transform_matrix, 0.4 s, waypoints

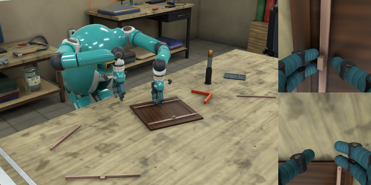R 540 -229 122, 0 0 -100, -95 32 0, 29, tips 0 -23 146, 12 22 146, -12 22 147. L 590 12 25, -8 5 -100, 92 -37 -10, 18, tips 0 18 145, 12 -17 146, -12 -17 146. Base. Camera 1701 -1177 813, -67 62 -41, 69 73 -1
right matrix: -0.316 -0.949 0.000 0.540 -0.949 0.316 -0.003 -0.229 0.003 -0.001 -1.000 0.122; gripper: 0.029; thumb: 0.000 -0.023 0.146; index: 0.012 0.022 0.146; middle: -0.012 0.022 0.147
left matrix: 0.375 0.923 -0.083 0.590 0.927 -0.372 0.048 0.012 0.013 -0.095 -0.995 0.025; gripper: 0.018; thumb: 0.000 0.018 0.145; index: 0.012 -0.017 0.146; middle: -0.012 -0.017 0.146
base: 0.000 0.000 0.000

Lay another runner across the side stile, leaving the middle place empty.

right thumb: 0.000 -0.024 0.146; middle: -0.012 0.022 0.146
left matrix: 0.375 0.923 -0.083 0.590 0.927 -0.372 0.048 0.012 0.013 -0.095 -0.995 0.028; gripper: 0.022; thumb: 0.000 0.020 0.145; index: 0.012 -0.019 0.147; middle: -0.012 -0.019 0.147
